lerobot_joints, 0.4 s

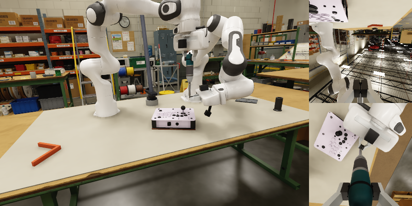R joints 3 16 39 95 -11 72 -56, 560 23 1134, 1 0 -100, 98 17 1, 34. L joints -20 41 38 111 62 70 40, 565 35 943, -34 -93 -15, 94 -35 0, 2. Camera 1278 -384 1172, -91 29 -29, 32 95 -5
{"right_j1.pos": 3.2, "right_j2.pos": 16.1, "right_j3.pos": 38.9, "right_j4.pos": 95.3, "right_j5.pos": -10.8, "right_j6.pos": 72.3, "right_j7.pos": -55.6, "right_grip.pos": 42, "left_j1.pos": -19.6, "left_j2.pos": 41.3, "left_j3.pos": 37.9, "left_j4.pos": 110.9, "left_j5.pos": 62.5, "left_j6.pos": 69.6, "left_j7.pos": 40.5, "left_grip.pos": 2}

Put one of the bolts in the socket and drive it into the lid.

{"right_j1.pos": 3.2, "right_j2.pos": 16.1, "right_j3.pos": 39.0, "right_j4.pos": 95.7, "right_j5.pos": -10.7, "right_j6.pos": 71.8, "right_j7.pos": -55.6, "right_grip.pos": 0, "left_j1.pos": -19.8, "left_j2.pos": 40.9, "left_j3.pos": 38.1, "left_j4.pos": 111.0, "left_j5.pos": 62.6, "left_j6.pos": 70.0, "left_j7.pos": 40.6, "left_grip.pos": 0}
